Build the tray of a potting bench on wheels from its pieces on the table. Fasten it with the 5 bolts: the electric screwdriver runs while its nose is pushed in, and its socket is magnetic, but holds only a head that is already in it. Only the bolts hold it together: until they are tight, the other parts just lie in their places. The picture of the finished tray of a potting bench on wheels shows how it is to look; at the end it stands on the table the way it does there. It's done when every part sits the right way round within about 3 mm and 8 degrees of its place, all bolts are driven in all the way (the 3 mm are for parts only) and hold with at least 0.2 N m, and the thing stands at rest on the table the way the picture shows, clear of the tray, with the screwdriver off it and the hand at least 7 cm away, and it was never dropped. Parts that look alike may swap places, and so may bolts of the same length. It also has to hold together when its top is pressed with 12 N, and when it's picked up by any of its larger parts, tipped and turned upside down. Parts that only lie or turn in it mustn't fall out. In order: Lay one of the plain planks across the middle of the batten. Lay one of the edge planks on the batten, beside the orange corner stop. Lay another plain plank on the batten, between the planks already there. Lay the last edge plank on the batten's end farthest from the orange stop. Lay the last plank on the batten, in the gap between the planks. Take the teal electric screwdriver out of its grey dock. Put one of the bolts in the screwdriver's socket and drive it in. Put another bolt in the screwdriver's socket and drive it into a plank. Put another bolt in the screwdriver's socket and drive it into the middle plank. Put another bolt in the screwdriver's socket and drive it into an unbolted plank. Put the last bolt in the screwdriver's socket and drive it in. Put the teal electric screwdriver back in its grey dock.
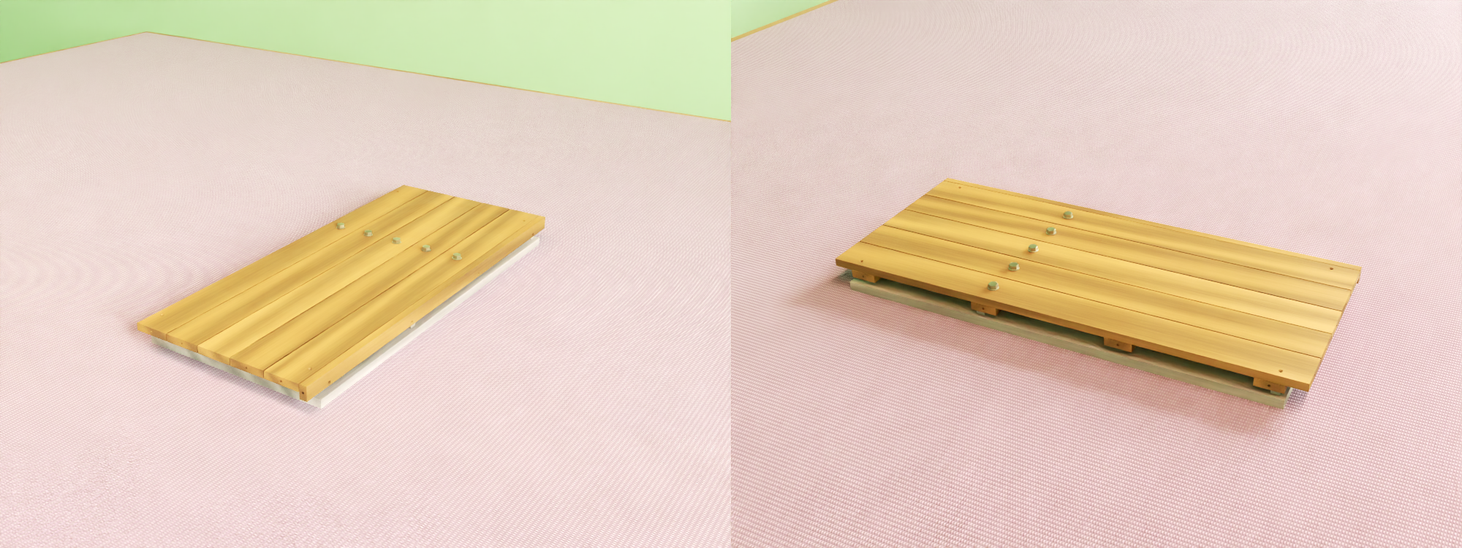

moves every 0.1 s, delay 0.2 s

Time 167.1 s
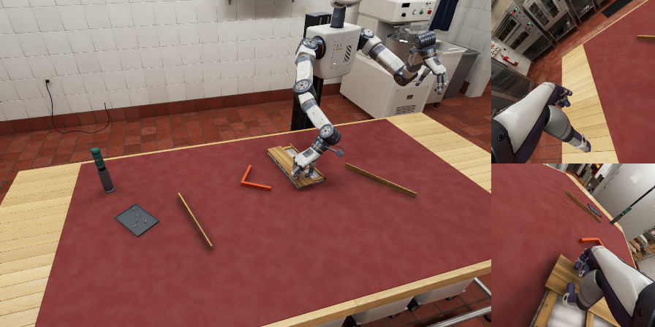C536 R555700498490599496409489460017t517524606i517569608m506544574r490540566l479539560e566640592 L716636595500600500449500586083t515512623i518395624m505433614r487425619l473415608e724647669

Lm500503492l501507467
Lm500501495r500500495l500500489
Lr500499495l500500495
Lr500499496
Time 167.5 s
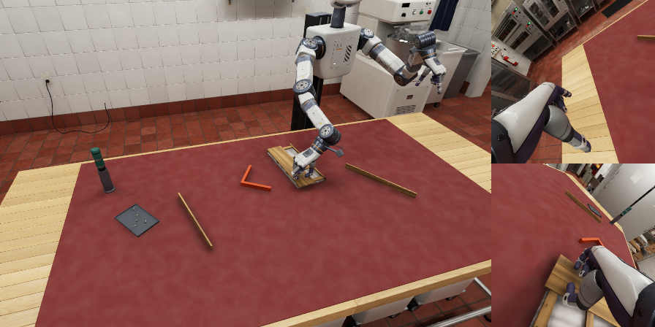C536 R555700498490599496409489460017t517524606i517569608m506544574r490540566l479539560e566640592 L716636595500600500449500586071t515512623i515396624m506456578r490461570l479461563e724647669

Lr500500498
R500496500
R501490499
R500481499
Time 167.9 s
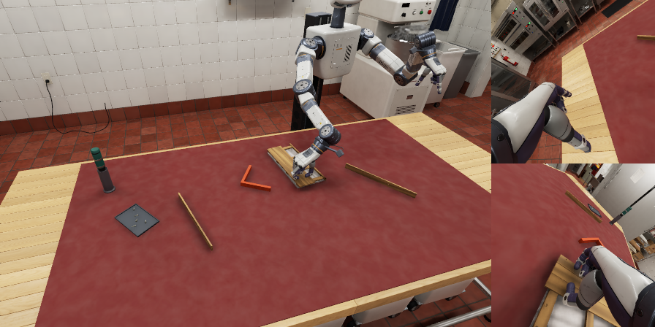C536 R555700498490599496409489460017t517524606i517569608m506544574r490540566l479539560e566640592 L716636595500600500449500586071t515512623i515396624m506456575r490460566l478462560e724647669

R500474499
R498469500
R498468501
R499472501
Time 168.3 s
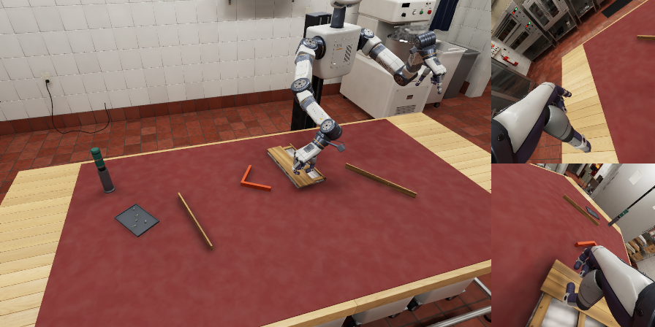C536 R555692498490599496409489460017t517524606i517569608m506544574r490540566l479539560e563638591 L716636595500600500449500586071t515512623i515396624m506456575r490460567l478462560e724647669

R501480501
R501489500
R500495500
hold
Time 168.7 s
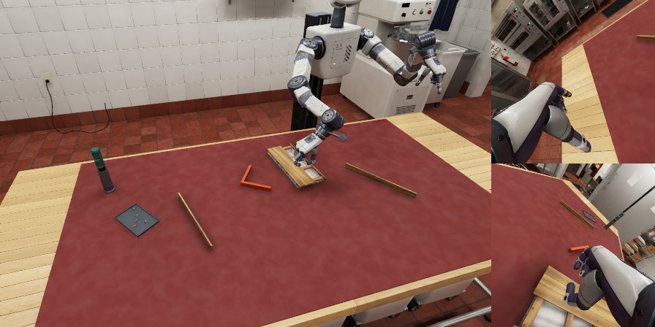C536 R555682499490599496409489460017t517524606i517569608m506544574r490540566l479539560e559635591 L716636595500600500449500586071t515512623i515396624m506456575r490460567l478462560e724647669

hold
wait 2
B500498498
B499494495
B497489491
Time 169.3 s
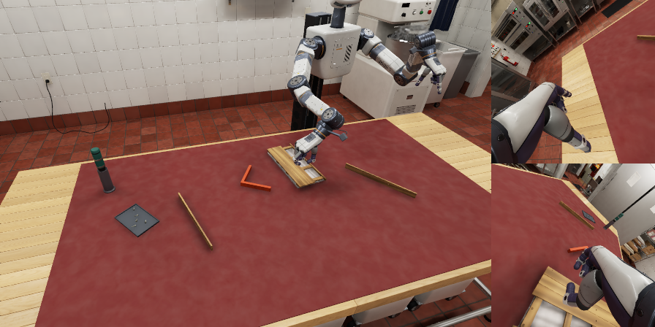C536 R555681498490599496409489460017t517524606i517569608m506544574r490540566l479539560e559635591 L716636595500600500449500586071t515512623i515396624m506456575r490460567l478462560e724647669

B495484487
B495479483
B494474479
B493469475
